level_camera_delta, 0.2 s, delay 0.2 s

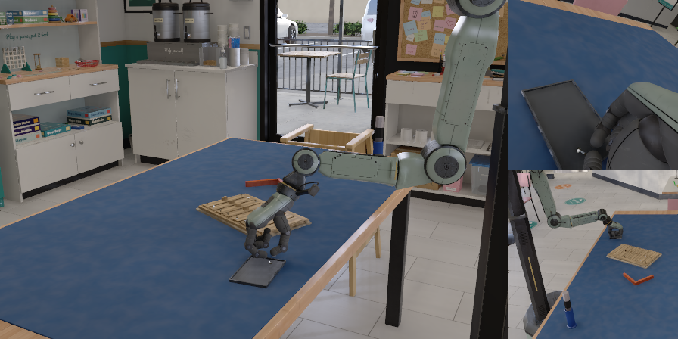R 34 624 1331, 9 98 -16, -98 5 -20, 0, tips 22 43 128, 24 69 130, 8 52 90, -13 48 80. Base. Camera 637, 0 28 96, 100 1 0

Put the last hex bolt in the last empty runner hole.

R501513492500497500500t500501500i500500500m500500499r500500499
